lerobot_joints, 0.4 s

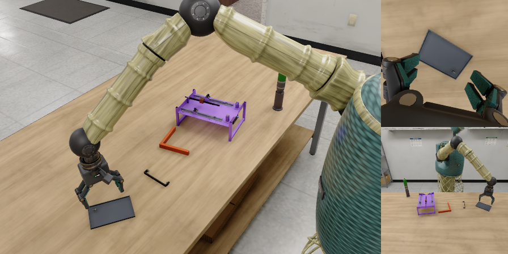R joints 119 7 27 83 -39 -49 -94, 842 -74 81, -3 -3 -100, 76 65 -4, 107. Torso joints 610. Base. Camera 414 646 946, 14 -78 -61, -99 -15 -3
{"j1.pos": 118.8, "j2.pos": 7.1, "j3.pos": 27.4, "j4.pos": 82.7, "j5.pos": -39.0, "j6.pos": -49.3, "j7.pos": -93.7, "grip.pos": 95, "t1.pos": 609.6, "forward.pos": 0.0, "left.pos": 0.0, "turn_left.pos": 0.0}

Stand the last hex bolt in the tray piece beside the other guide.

{"j1.pos": 120.6, "j2.pos": 6.3, "j3.pos": 25.2, "j4.pos": 84.8, "j5.pos": -36.1, "j6.pos": -45.1, "j7.pos": -83.2, "grip.pos": 100, "t1.pos": 609.5, "forward.pos": 0.0, "left.pos": 0.0, "turn_left.pos": 0.0}
